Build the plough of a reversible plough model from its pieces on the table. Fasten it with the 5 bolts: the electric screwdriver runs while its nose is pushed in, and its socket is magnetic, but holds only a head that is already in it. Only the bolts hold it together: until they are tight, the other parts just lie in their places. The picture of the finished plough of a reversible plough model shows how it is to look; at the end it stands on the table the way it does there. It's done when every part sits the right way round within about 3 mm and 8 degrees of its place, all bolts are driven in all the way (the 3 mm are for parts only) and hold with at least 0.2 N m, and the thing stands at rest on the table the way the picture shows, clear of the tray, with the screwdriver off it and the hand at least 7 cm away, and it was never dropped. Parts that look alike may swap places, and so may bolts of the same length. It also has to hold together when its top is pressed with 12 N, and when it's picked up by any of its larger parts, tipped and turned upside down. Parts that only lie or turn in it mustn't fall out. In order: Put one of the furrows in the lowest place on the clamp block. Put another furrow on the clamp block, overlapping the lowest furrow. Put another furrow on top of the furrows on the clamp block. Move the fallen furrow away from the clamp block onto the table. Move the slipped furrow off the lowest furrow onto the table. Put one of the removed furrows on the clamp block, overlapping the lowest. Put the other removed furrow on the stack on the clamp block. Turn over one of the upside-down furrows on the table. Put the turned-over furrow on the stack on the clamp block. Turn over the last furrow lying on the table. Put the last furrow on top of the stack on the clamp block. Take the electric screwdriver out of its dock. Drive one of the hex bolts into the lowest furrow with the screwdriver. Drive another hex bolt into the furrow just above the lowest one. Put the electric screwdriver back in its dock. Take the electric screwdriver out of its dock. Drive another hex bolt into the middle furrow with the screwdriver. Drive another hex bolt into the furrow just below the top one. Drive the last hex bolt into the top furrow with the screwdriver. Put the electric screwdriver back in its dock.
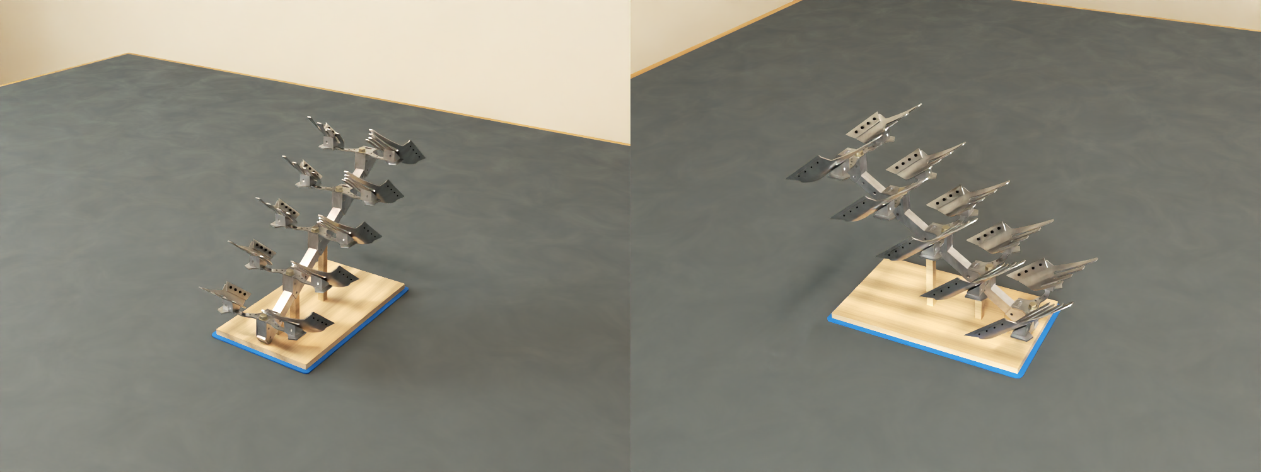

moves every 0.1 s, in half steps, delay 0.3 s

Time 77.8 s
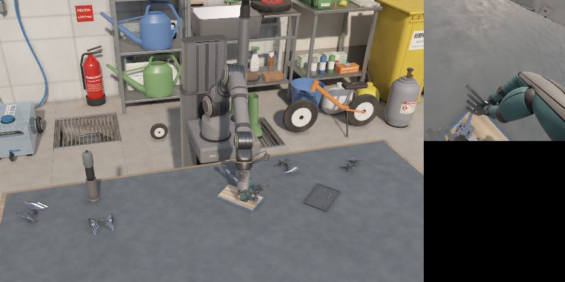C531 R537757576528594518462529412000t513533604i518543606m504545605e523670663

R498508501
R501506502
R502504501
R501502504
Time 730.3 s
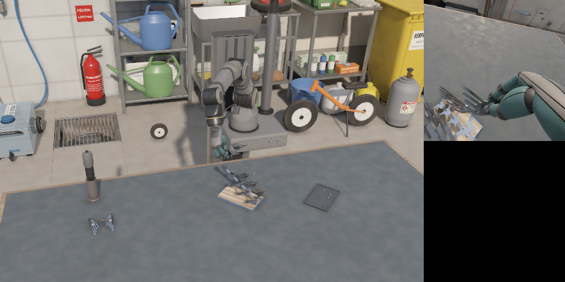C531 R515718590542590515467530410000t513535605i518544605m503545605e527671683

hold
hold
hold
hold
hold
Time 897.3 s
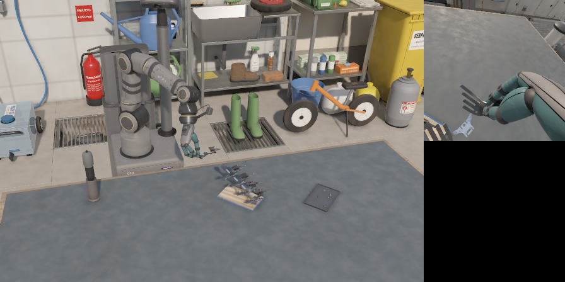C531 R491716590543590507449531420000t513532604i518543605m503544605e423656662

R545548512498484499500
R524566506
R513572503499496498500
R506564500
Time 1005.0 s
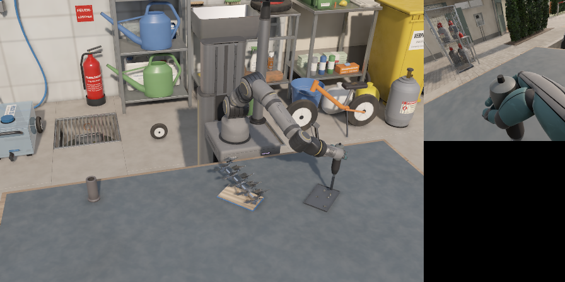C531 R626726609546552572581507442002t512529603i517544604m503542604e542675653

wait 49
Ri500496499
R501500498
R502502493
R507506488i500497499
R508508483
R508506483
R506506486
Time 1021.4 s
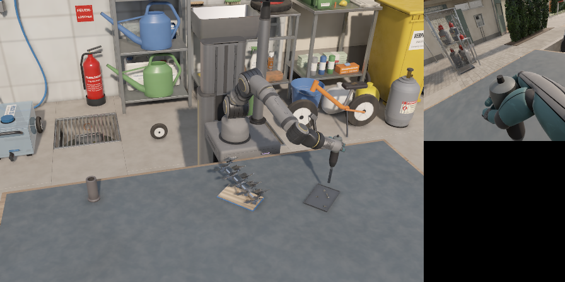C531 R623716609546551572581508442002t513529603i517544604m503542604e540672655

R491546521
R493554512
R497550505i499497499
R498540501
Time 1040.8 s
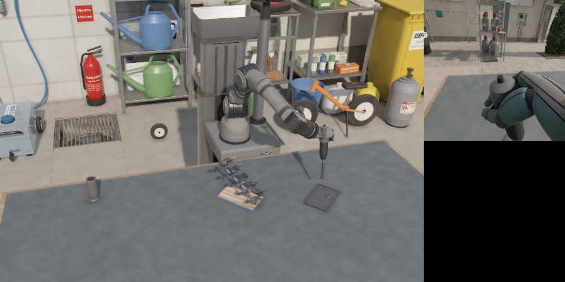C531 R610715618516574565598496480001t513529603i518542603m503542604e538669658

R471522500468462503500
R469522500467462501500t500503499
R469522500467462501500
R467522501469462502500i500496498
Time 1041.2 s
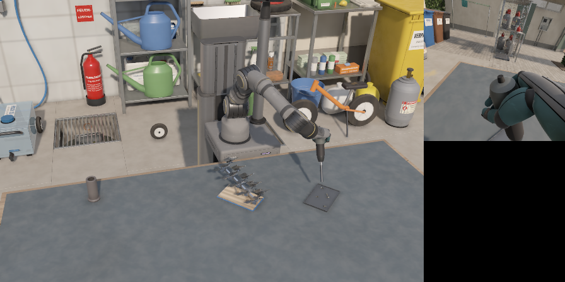C531 R605719618503584554600495501002t514529603i517544604m503542604e538670658

R469524500469462502500
R469524500469462502500t499503500
R469524502468462503500
R468524503468464503500i500498500
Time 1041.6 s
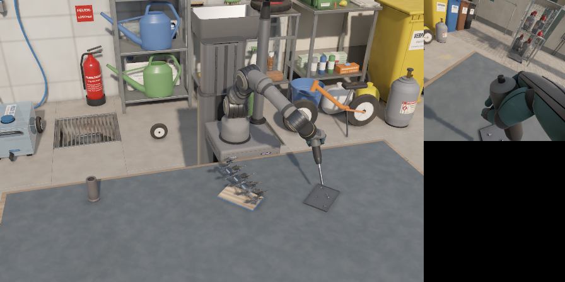C531 R600723618493592538597498522002t514528603i517544604m503542604e538669658

R468524503468464503500t499504499
R468524503469462502500
R468524503469462500500
R468524503469462502500
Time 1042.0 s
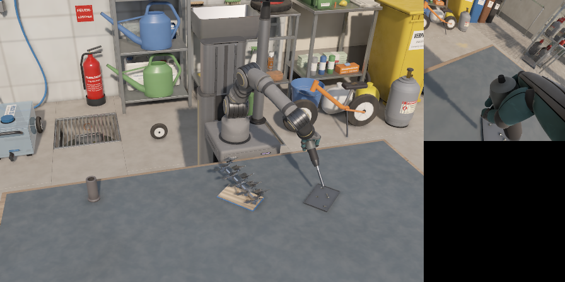C531 R595728617486597520591505542003t514528604i517543603m503542604e538668660

R468524503467462501500
R468524503468462503500
R468526503468462503500
R468526503469464502500
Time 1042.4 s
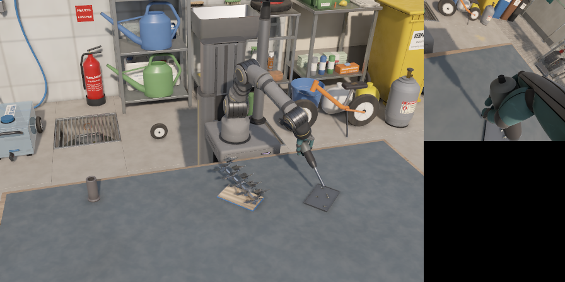C531 R590732617483599500580514558003t513528603i518544604m503542604e537665664

R468524503469464502500
R468522503469464500500
R466520503469462500500
R465518501469462500500
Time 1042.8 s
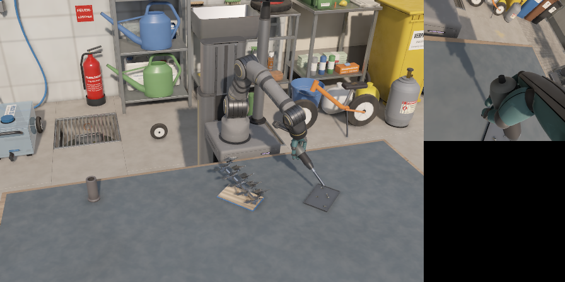C531 R585737617484597480567526570003t513528603i518544604m503542604e536662669

R465518501469462502500
R465520501469464502500
R467524501471466502500
R471532502473470501500
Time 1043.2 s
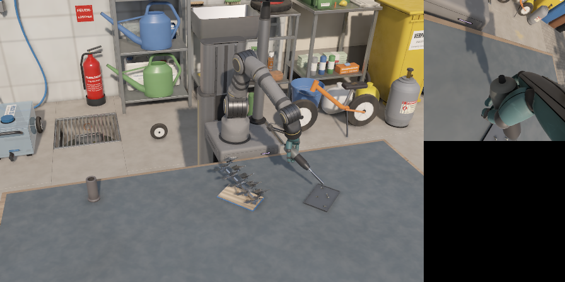C531 R580740616489592461552538577003t513528603i518545604m503542604e535660675

R478544502480476501500
R484552502485482500500
R488558501492490500500
R494554502m500500499
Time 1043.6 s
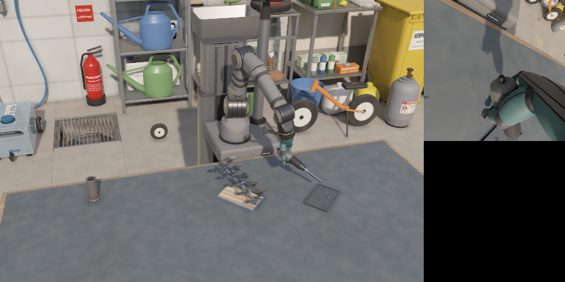C531 R575744616497584446536551578003t513528603i518545604m503542604e534658681

R496544501
R498530501
hold
hold
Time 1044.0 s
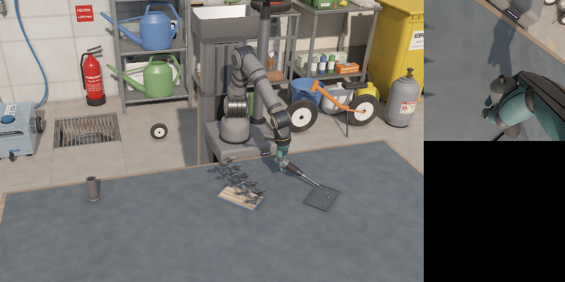C531 R573753616501580440530557577003t513528603i518545604m503542604e534658680

hold
hold
hold
hold
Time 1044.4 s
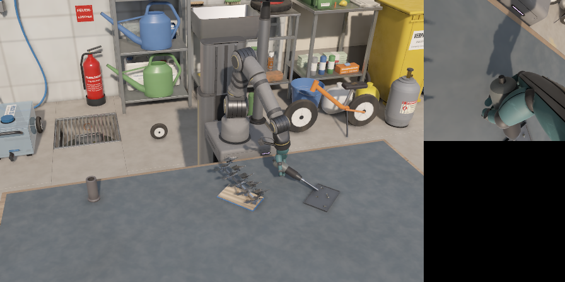C531 R573757616501580440530557577003t513528603i518545604m503542603e534659678

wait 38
R501498502499500498500
R502498506
R506500513
R508502523499502496500
R512504530
R513504534497502497500
R514506536497502497500
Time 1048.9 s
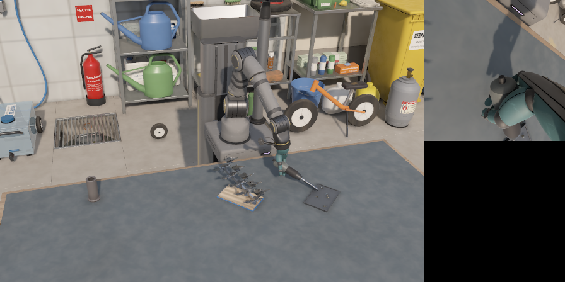C531 R573757617501580440530557577003t513528603i518545604m503542603e534658678

R512506534
R510508530499502496500
R506512523
R504514515
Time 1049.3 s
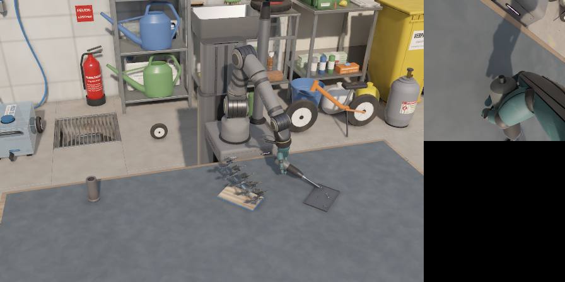C531 R576758622502579439532558575003t513528603i518545604m503542603e534658681

R502512508499500498500
R503508503
hold
R500502500
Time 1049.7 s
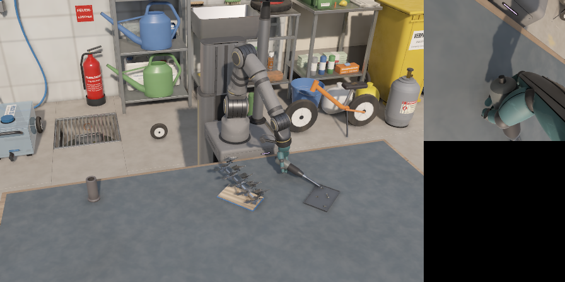C531 R577760626502579439533557575003t513528603i518545604m503542603e534657683

hold
hold
hold
hold
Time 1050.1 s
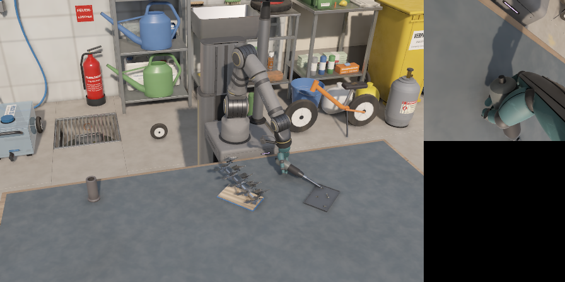C531 R577761626503579438533558575003t513528603i518545604m503542603e535657683

Rt500503499
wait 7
R501498498
hold
R503498495
R505498495
R505498495
R507498494
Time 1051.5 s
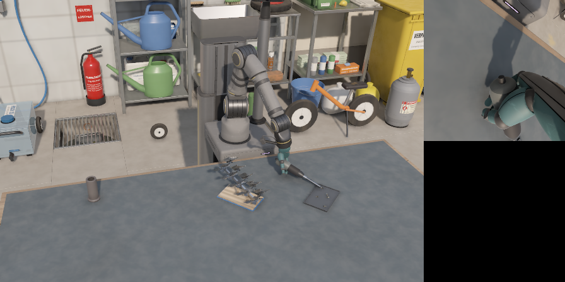C531 R577762626503579438533558575003t513528603i518545604m503542603e535657682

R509498493
R510498493
R511498495
R511498495
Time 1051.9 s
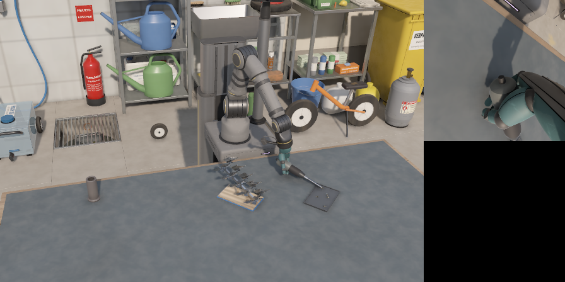C531 R578762625503579438533558575003t513528603i518545604m503542603e535658681

R512498492
R512498492
R512498492
R512498492
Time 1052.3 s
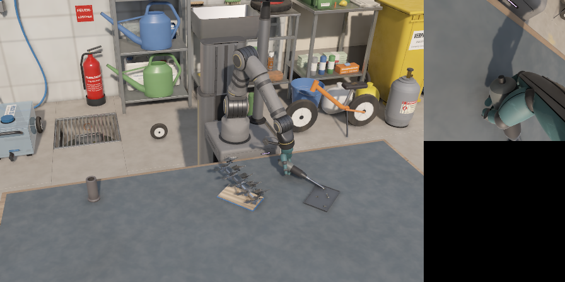C531 R580762624503579438533558575003t513528603i518545604m503542603e535658680

R512498492
R512498490
R512498492
R512498492
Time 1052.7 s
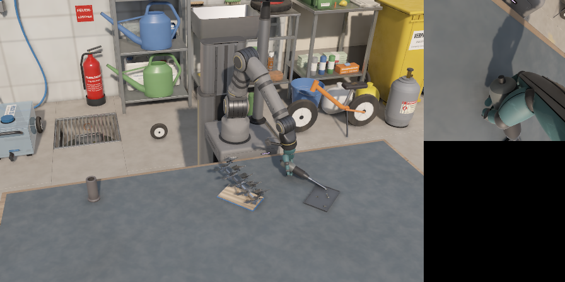C531 R582762623503579438533558575003t513528603i518545604m503542603e536659678

R514498492
R512498492
R512498490
R512496490
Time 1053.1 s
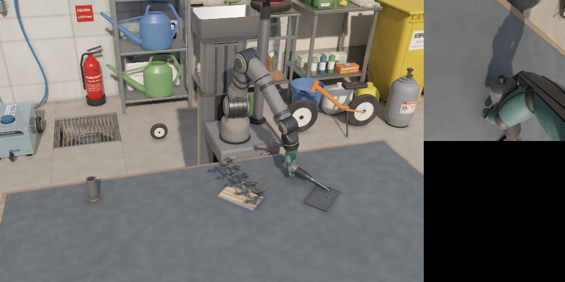C531 R584762622503579438533558575003t513528603i518545604m503542603e536659676

R512496490
R510498493
R510498493
R510498493
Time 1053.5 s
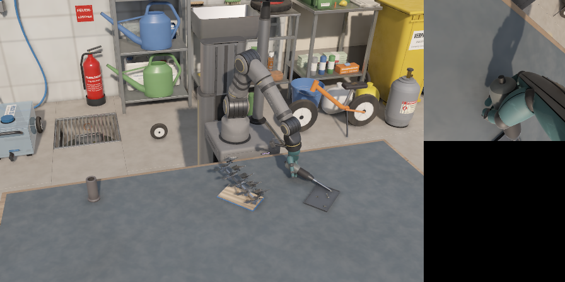C531 R586762620503579438533558575003t513528603i518545604m503542603e537660675

R512498492
R512498492
R512498492
R510498493
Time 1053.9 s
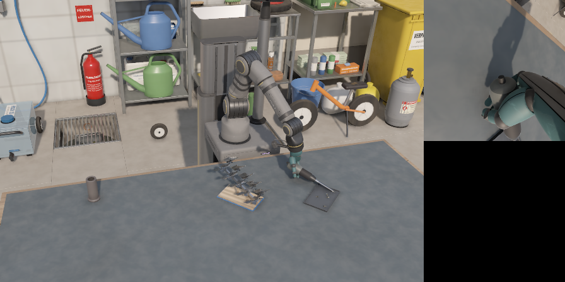C531 R588762619503579438533558575003t513528603i518545604m503542603e538661673

R509498493i499495498
hold
R505498496
Rt501503500
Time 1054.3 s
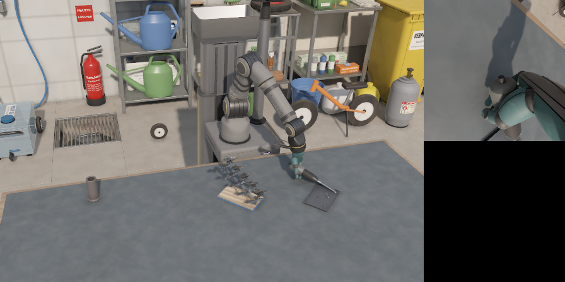C531 R590762618503579438533558575003t513528603i518545604m503542603e539661672

R498498501
hold
Rt500504499i500497499
hold
Rt499504499
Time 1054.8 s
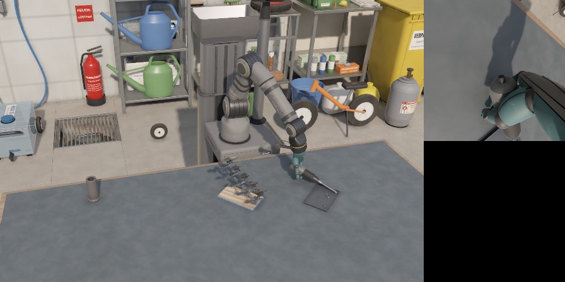C531 R591762618503579438533558575003t514528603i517544604m503542603e539662671

hold
hold
hold
R497498503
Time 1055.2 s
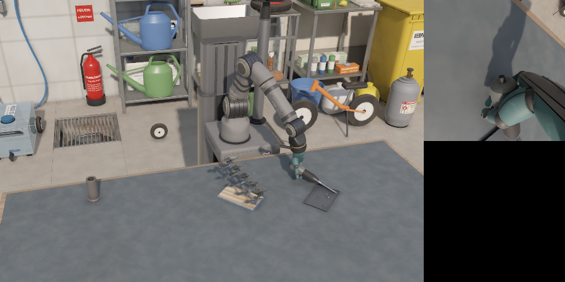C531 R591762618503579438533558575003t514528603i517544604m503542603e539662671

R495496504
R491492505
R490488501498500501500
R490486494493496504500
R494484485486494508500
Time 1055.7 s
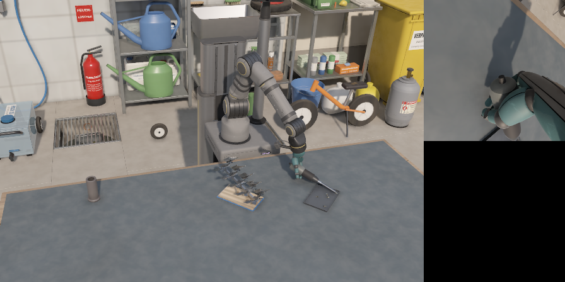C531 R590762618503579438533558575003t513528603i517544604m503542603e539662671

R493482475478492512500m500499500
R493482469475490515500
R493484469475490513500
R494488472480492512500
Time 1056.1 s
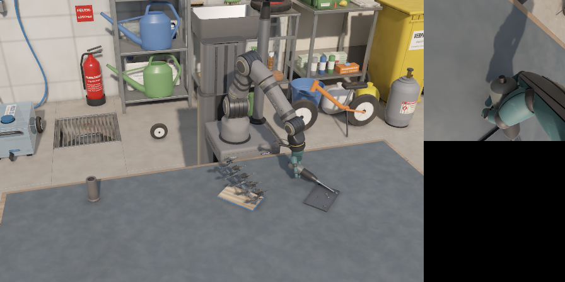C531 R589760617502577436531560573003t513528603i517544604m503543603e539661673

hold
hold
hold
Ri500497499m500498499
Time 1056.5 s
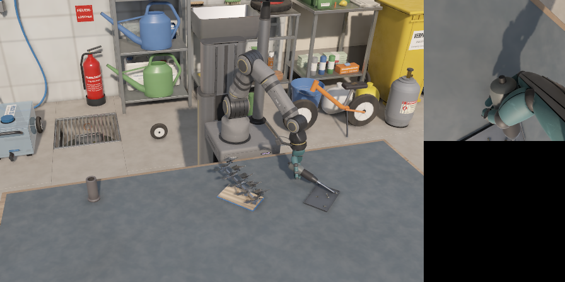C531 R588758612500568427522571566003t513528603i517544604m503542604e540660675

hold
hold
hold
hold
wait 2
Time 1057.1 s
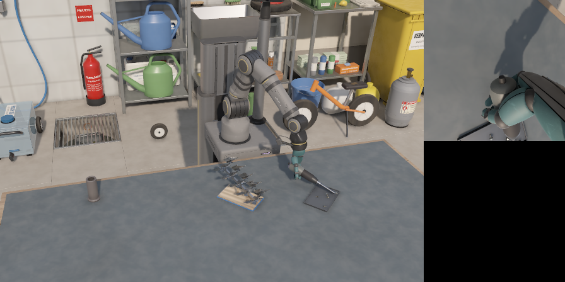C531 R588757611499566425520573565002t513528603i517544604m503542603e540661675

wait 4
Rm501498498
hold
Rm500498499
hold
hold
Ri500498499
hold
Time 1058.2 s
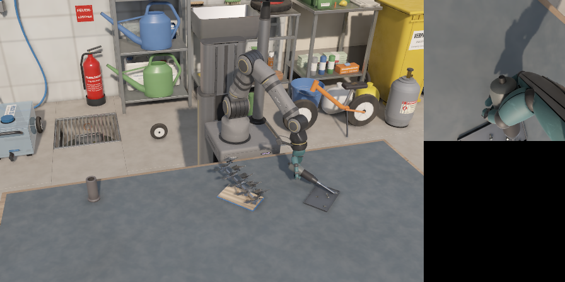C531 R588757611499566425520573565002t513528603i517544604m504541603e540661675

Ri500497499
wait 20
Ri500498500
hold
Rt501503499
Ri499496499
hold
hold
Ri500497499
hold
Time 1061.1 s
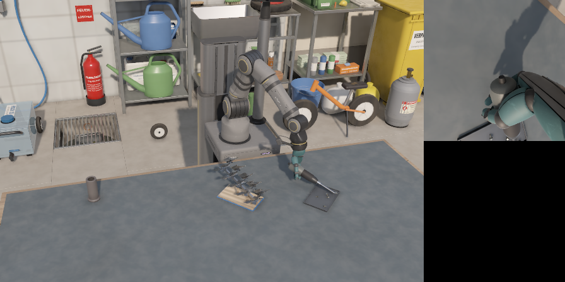C531 R588757611499566425520573565002t513529603i518546605m503541603e540661675

hold
Ri499496499
hold
hold
Rt500503500i500497499
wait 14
R500488500
R500476500
R499456498
R501440498501502498500
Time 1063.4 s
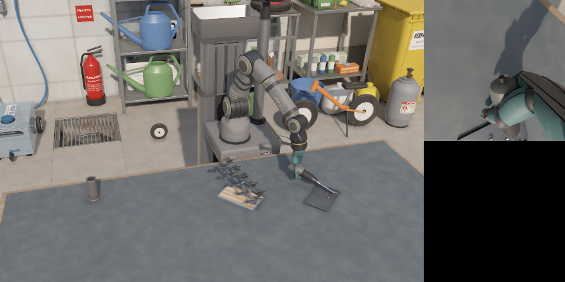C531 R588757611499566425520573565003t513528604i518546605m503541603e540661675

R505430496505508496500
R512430499512514497500i500497499
R518442499517522495500t500503499
R522458498522530496500
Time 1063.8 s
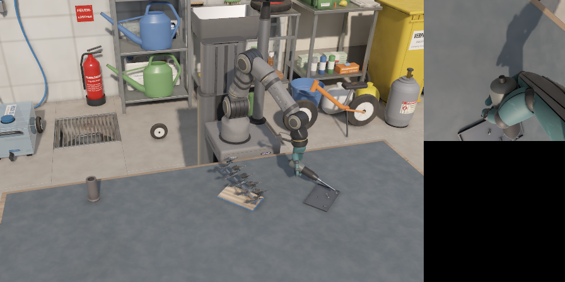C531 R588752611499566425521573565003t513528604i518546605m503541603e539659677

R526472497526534495500
R526480497528538494500
R529480498529538492500
R527480499529538492500i499496499
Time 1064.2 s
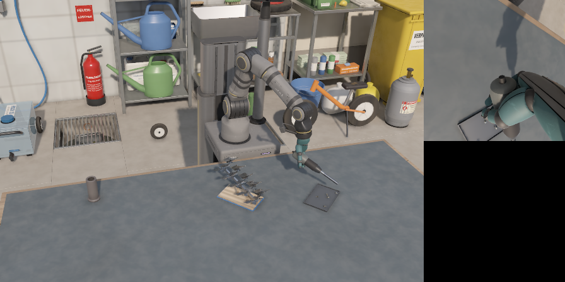C531 R590743611493572431529568568003t513528603i518546605m503541603e539659677

R528478496529538492500
R528476494529538492500i500497499
R528476494529538492500
R528476494529538492500
